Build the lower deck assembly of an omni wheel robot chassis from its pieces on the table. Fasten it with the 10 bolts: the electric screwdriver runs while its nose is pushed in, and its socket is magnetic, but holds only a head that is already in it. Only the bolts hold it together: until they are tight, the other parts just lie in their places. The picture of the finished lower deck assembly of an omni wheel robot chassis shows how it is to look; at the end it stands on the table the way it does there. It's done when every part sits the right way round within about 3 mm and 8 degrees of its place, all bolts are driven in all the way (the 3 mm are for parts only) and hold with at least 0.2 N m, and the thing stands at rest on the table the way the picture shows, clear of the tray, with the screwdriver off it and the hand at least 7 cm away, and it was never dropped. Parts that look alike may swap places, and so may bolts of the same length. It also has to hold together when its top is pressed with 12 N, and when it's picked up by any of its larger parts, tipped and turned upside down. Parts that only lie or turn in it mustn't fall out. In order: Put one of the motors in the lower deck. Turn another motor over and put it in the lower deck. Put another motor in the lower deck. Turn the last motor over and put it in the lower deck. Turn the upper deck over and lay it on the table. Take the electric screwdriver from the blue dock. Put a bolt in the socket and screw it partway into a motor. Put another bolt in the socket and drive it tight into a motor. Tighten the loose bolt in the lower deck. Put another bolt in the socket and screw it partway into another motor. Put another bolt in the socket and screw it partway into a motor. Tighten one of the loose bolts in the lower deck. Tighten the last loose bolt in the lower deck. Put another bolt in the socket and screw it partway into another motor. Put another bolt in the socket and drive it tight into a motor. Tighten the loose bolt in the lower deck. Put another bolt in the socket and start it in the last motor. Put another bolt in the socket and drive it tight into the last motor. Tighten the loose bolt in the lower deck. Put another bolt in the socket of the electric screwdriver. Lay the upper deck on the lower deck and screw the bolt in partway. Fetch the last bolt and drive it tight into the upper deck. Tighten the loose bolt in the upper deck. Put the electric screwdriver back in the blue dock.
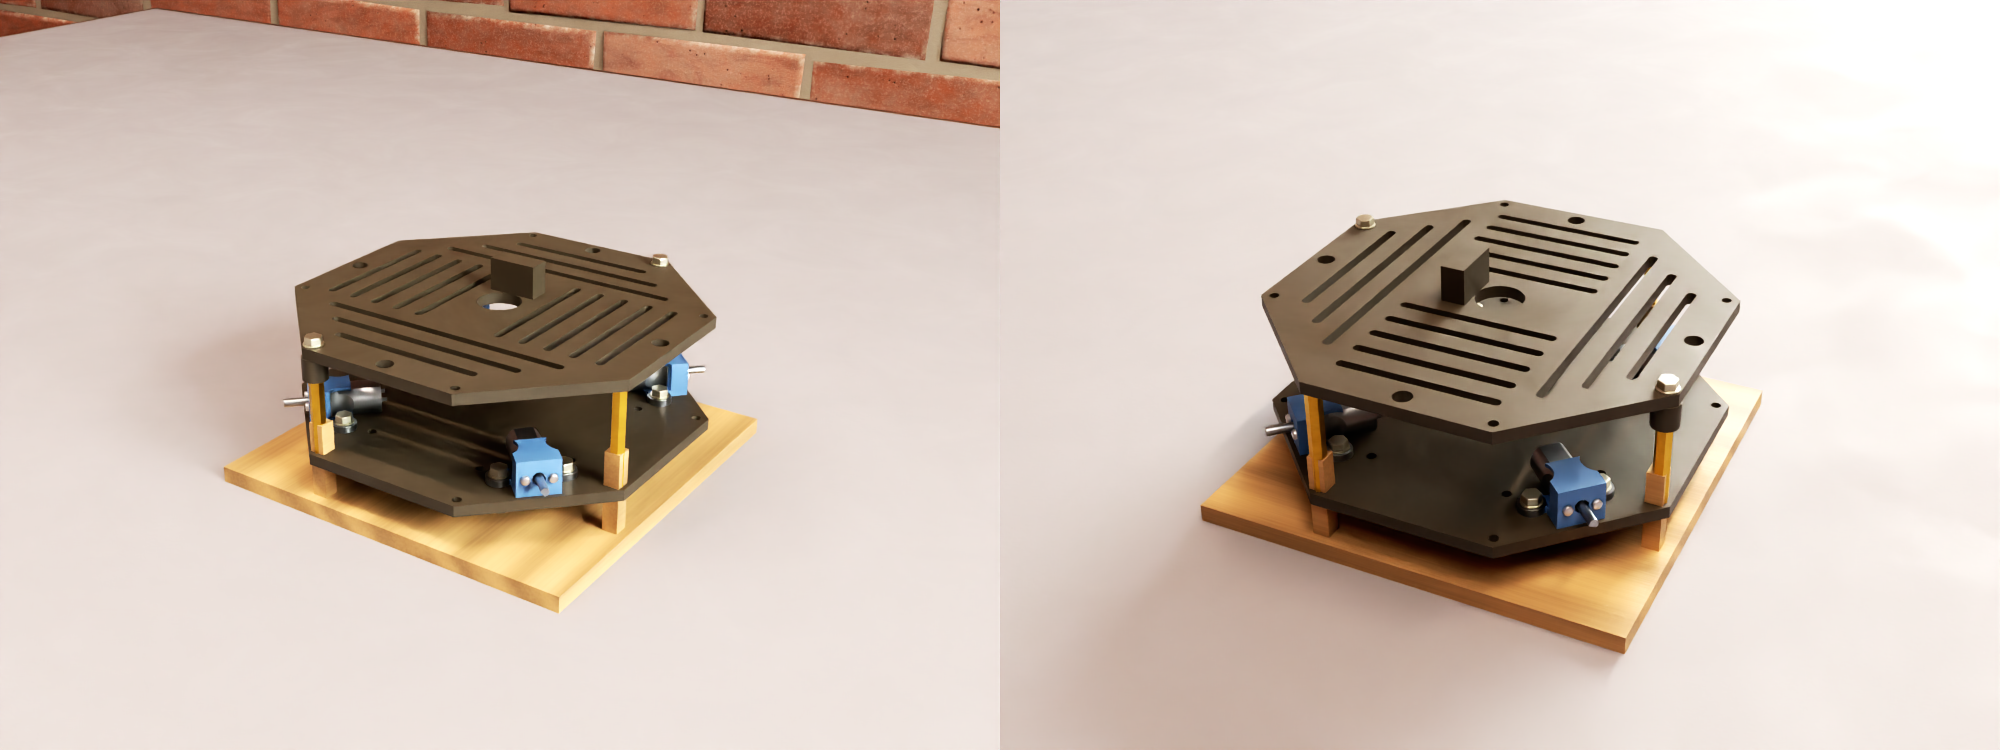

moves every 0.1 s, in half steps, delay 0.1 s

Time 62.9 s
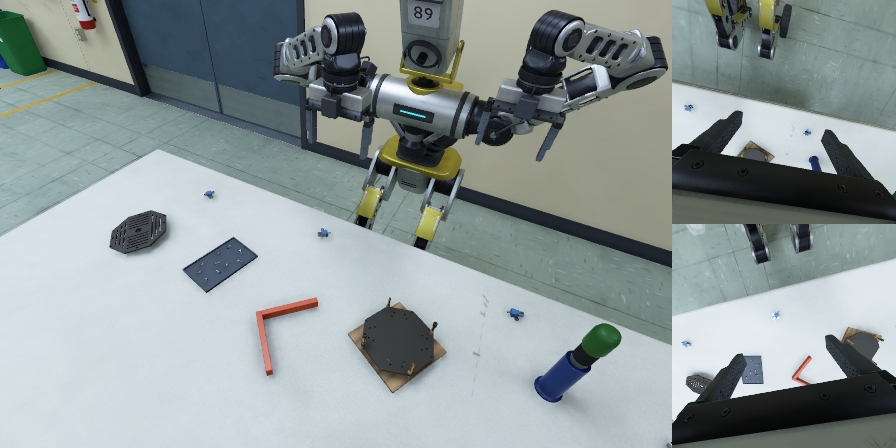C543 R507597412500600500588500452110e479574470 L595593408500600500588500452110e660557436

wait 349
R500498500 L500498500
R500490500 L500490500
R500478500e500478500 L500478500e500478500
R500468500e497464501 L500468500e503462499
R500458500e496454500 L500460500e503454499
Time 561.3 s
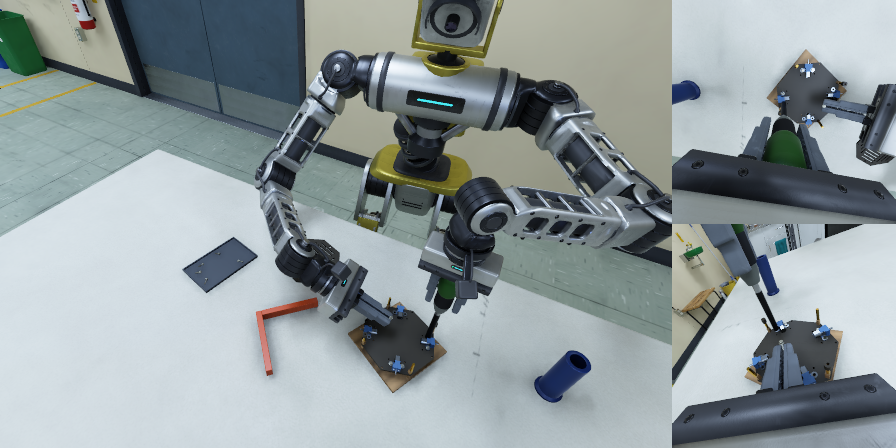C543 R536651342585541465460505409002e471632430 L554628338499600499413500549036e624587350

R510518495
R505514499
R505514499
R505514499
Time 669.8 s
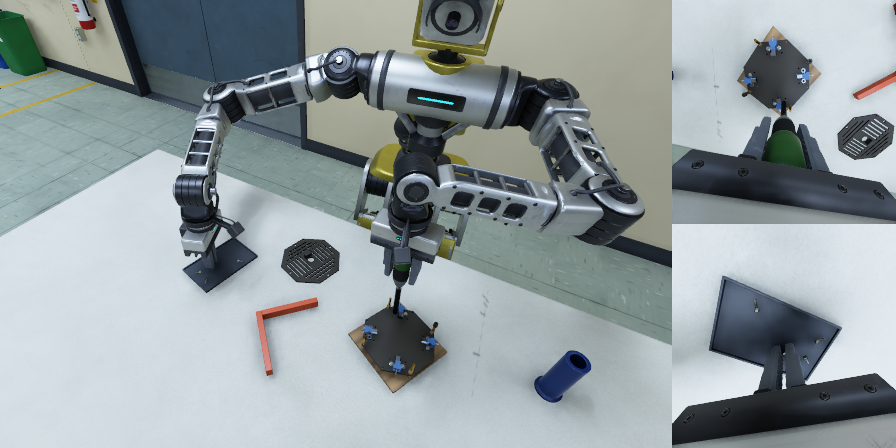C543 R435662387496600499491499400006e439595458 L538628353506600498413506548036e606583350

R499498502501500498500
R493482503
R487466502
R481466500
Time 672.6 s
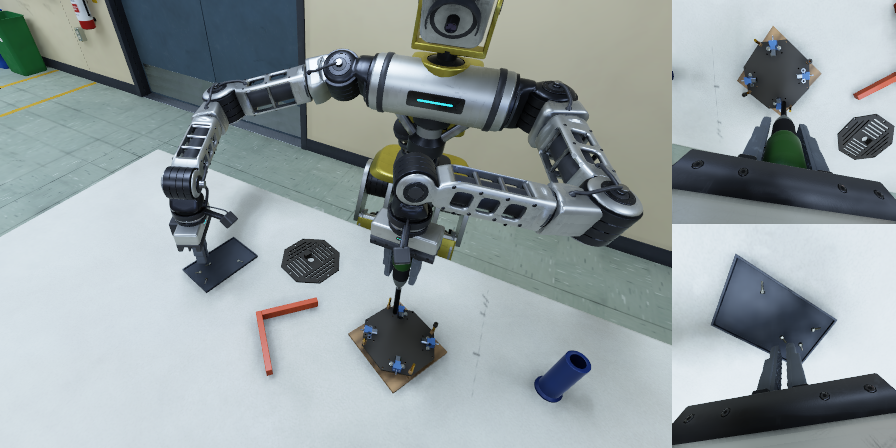C543 R431658387496600500508500400008e438595458 L538628353506600498413507548036e606584350

R499518497500486500500
R500518500
R500518500
R500510500
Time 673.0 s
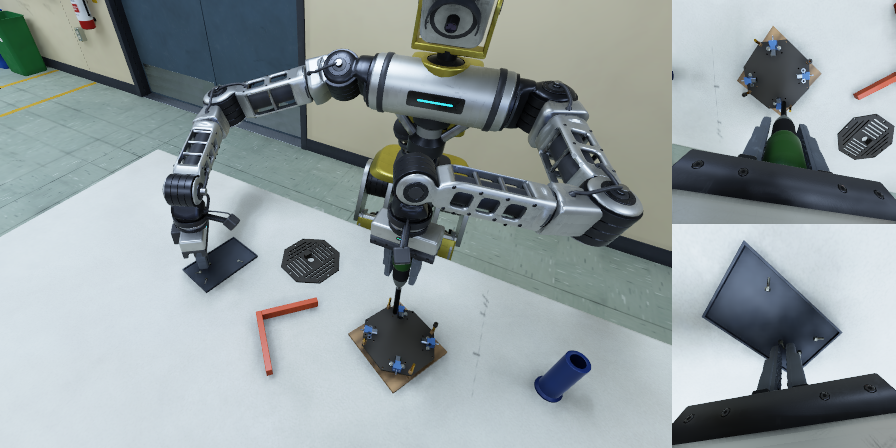C543 R431662386497600499520500402008e439597458 L538628353506600498413507548036e606584350

R500504500499500502497
hold
R500504500500500500497
hold
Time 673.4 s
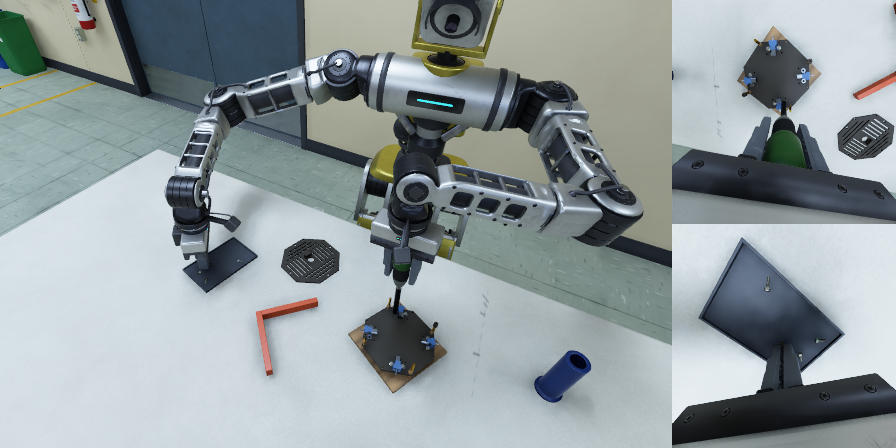C543 R431663386496600499520500402002e439597458 L538628353506600498413506548036e606584350

hold
R500504500500500500506
hold
hold
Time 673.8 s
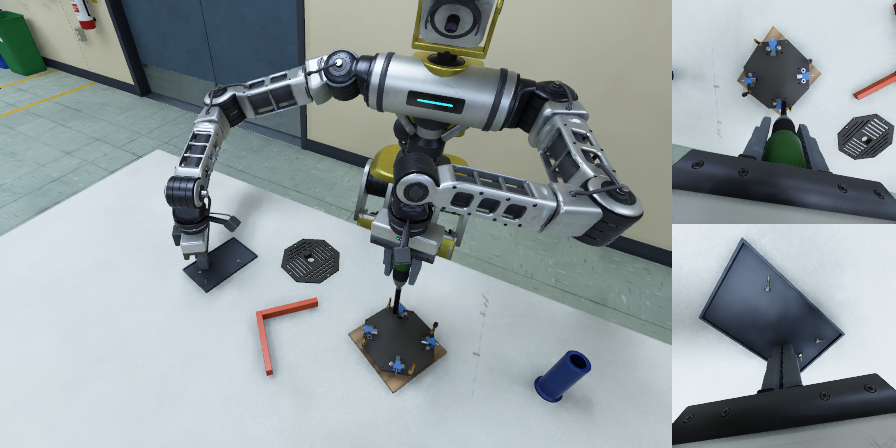C543 R431663386496600499520500402001e439597458 L538628353506600498413506548036e606584350

hold
hold
hold
hold
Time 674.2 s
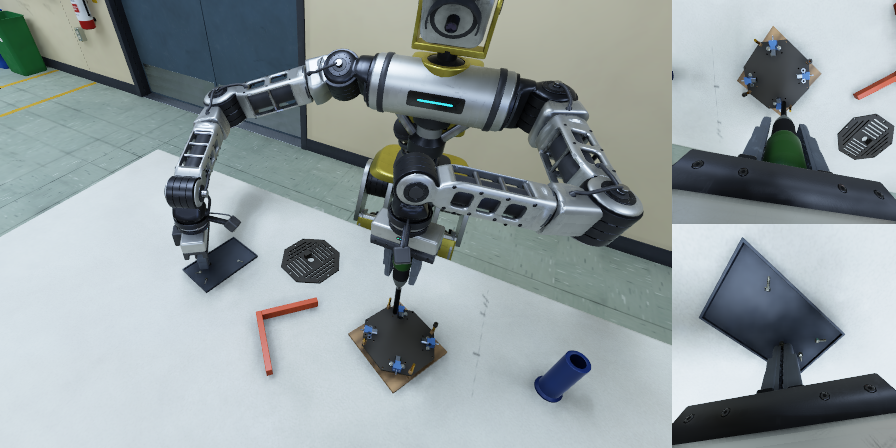C543 R431663386496600499520500402002e439597458 L538628353506600498413506548036e606584350

hold
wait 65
R500504500500500500508
R501492498
R503474499
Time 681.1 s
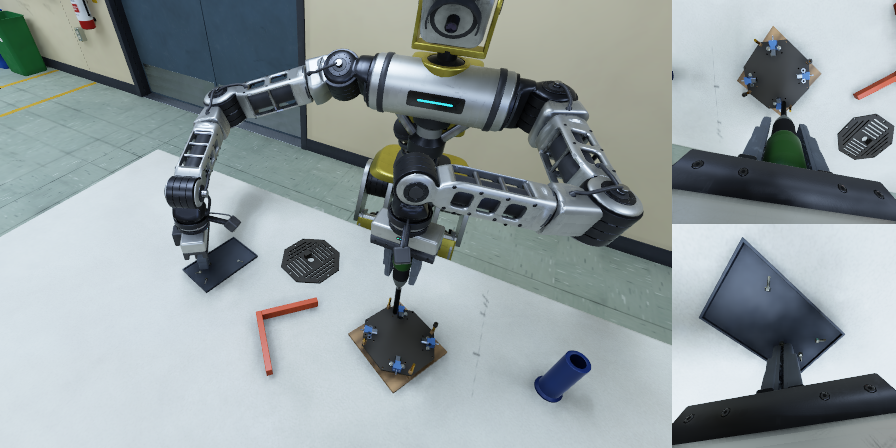C543 R431663386496600499520500402002e439597458 L538628353506600498413506548036e606584350

R519462492499502495500
R543466484496506488500
R566476472494510483500
R583484463493510480500
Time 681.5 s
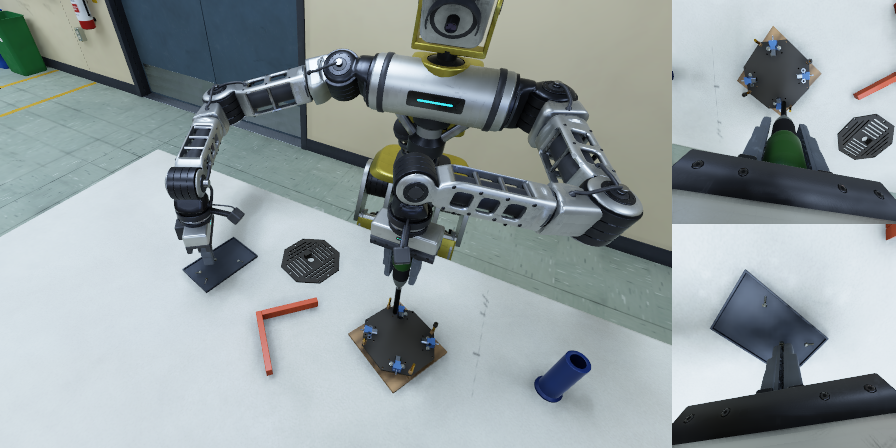C543 R437656384502600497517497402002e439596458 L538628353506600498413507548036e606584350

R592492460493510477500
R595494459492512474500
R597494458491514472500
R597492458491516469500
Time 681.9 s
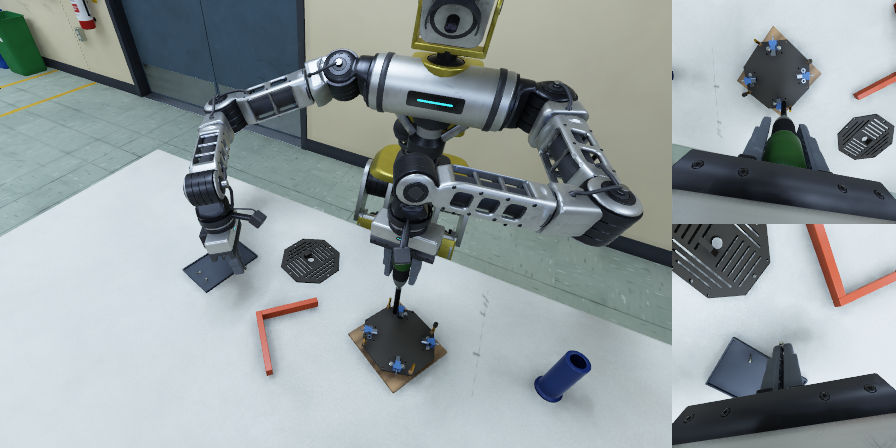C543 R461654373522597489505488401002e441601451 L538628353506600498413507548036e606584350

R597490458491516464500
R597490458492516463500
R597490458493516461500
R597490458494516459500
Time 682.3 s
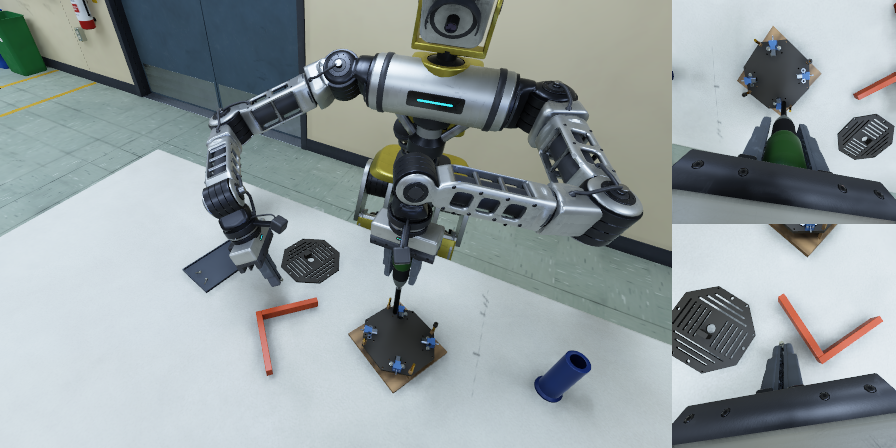C543 R480652365543588481491483402002e443605447 L538628353506600498413507548036e606584350

R597488458496516460500
R596488460496514460500
R595488462498512461500
R594488461498512464500
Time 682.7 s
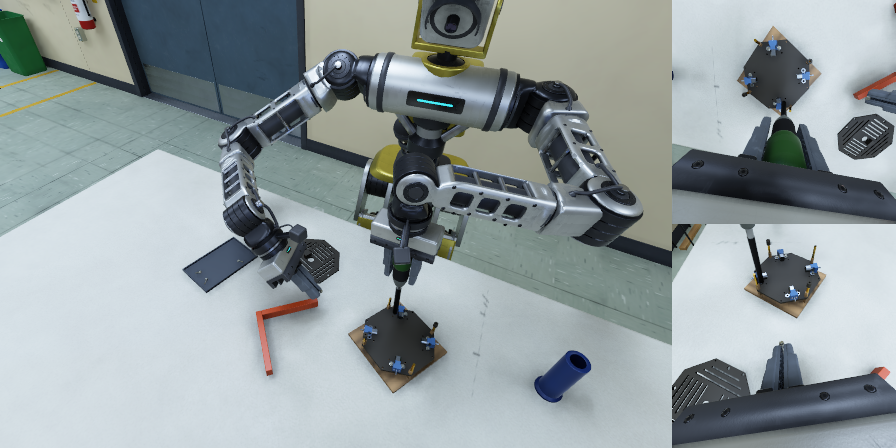C543 R501650356565571473475486404002e448614442 L538628353506600498413507548036e606584350

R594490461499510467500
R592492460500508469500e552544468
R589498460499506471500
R586510461499506474500
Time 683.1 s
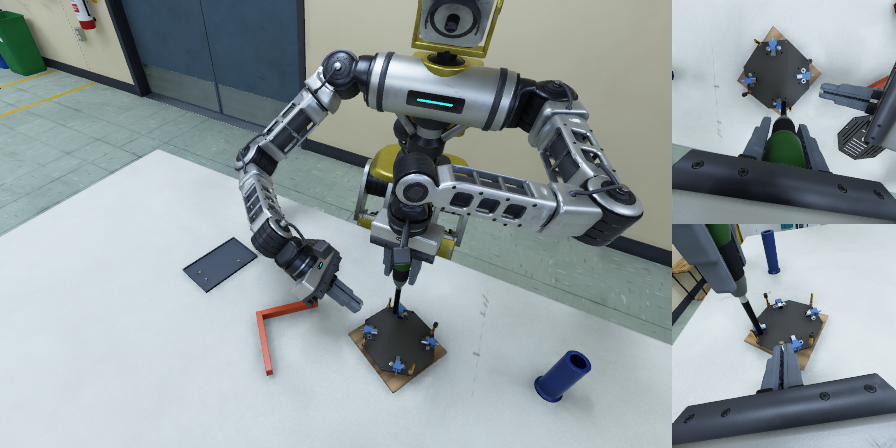C543 R522647347579552468466493406002e458623435 L538628353506600498413507548036e606583350

R579520466500506477500
R570526472500504481500
R548526482500502488500
R524518491
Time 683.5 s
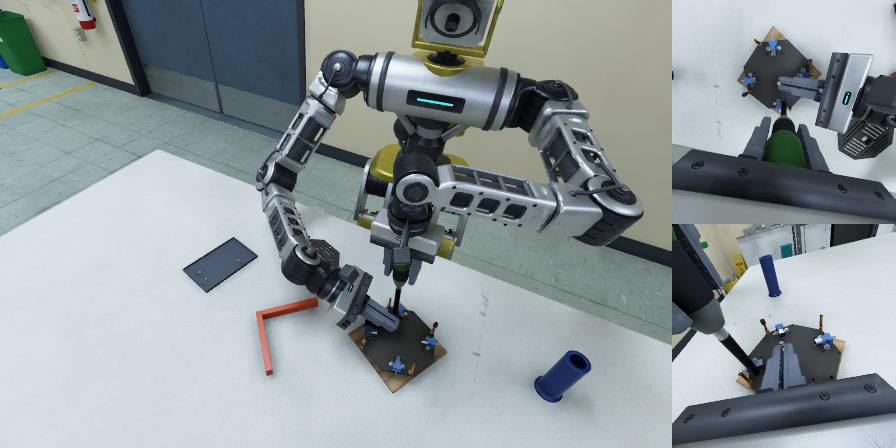C543 R539652340585539465463500407002e471631429 L538628353506600498413506548036e606583350

R509514496
R505514499
R505514499
R505514499
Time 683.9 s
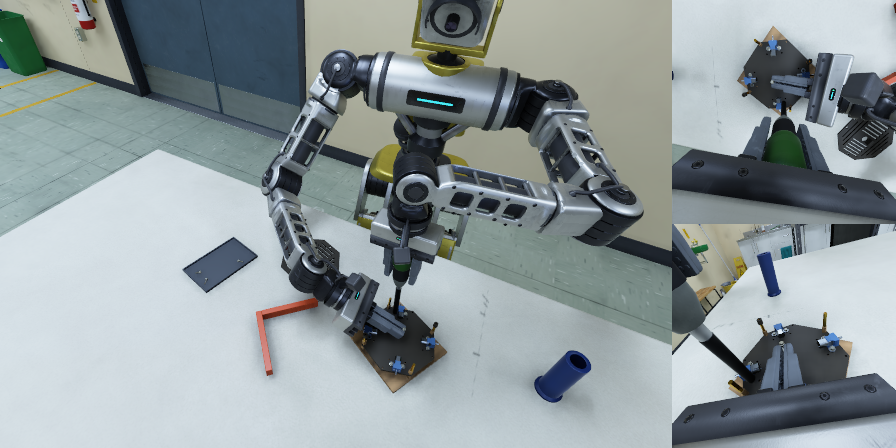C543 R541655339586538465462500407002e474632428 L538628353506600498413507548036e606583350

R503510499
hold
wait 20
R499512502 L500498500
R499514502 L500496500
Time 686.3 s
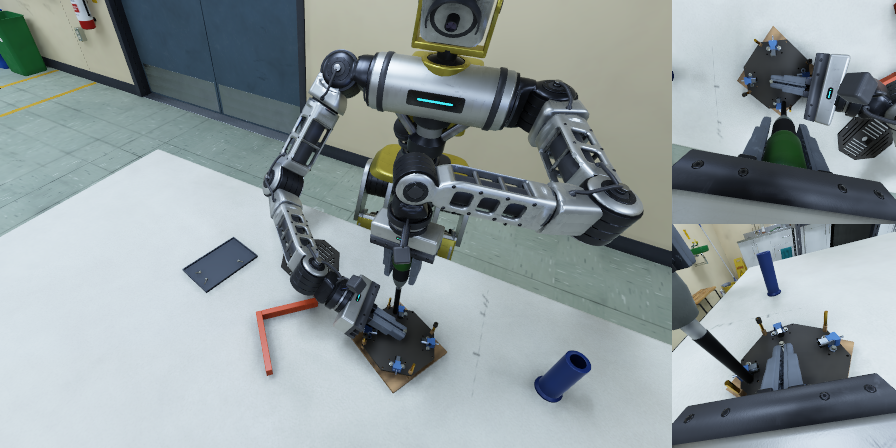C543 R542656339586537465462500407002e475633428 L538628353506600498413507548036e606583350

R499516502 L500492500
L500486500
L505482499500500507500
L512484496503500514500
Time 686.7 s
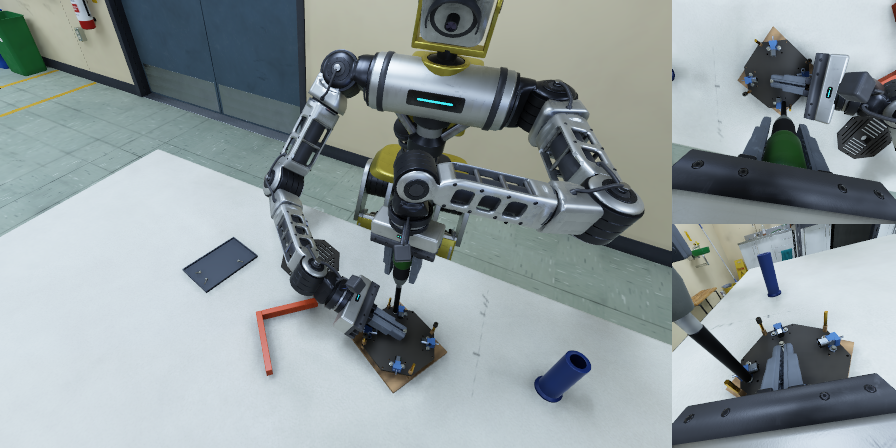C543 R542656339586537465462499407002e475633428 L538627353506600498413506548036e606583350

R499514502 L522488495503500511500
R499512502 L527492493
R500510500 L527500493
R502508501 L525506494
